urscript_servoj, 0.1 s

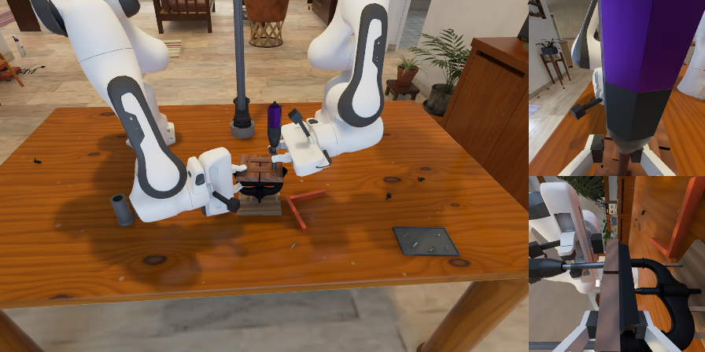R joints 1 38 18 122 79 82 -67, 455 -4 133, -40 92 0, 0 0 -100, 34. L joints 1 7 14 149 105 71 21, 453 83 205, 10 -98 -17, -99 -10 -3, 27. Camera 1118 3 669, -78 6 -63, 7 100 1
servoj([0.0244, 0.6610, 0.3169, 2.1340, 1.3781, 1.4391, -1.1714]) # right
rq_move(146) # right
servoj([0.0191, 0.1265, 0.2447, 2.6010, 1.8306, 1.2451, 0.3681]) # left
rq_move(170) # left

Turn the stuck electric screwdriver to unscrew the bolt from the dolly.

servoj([0.0242, 0.6621, 0.3169, 2.1331, 1.3776, 1.4400, -1.1706]) # right
rq_move(149) # right
servoj([-0.0035, 0.2203, 0.2151, 2.4739, 1.5453, 1.3524, 0.4337]) # left
rq_move(171) # left
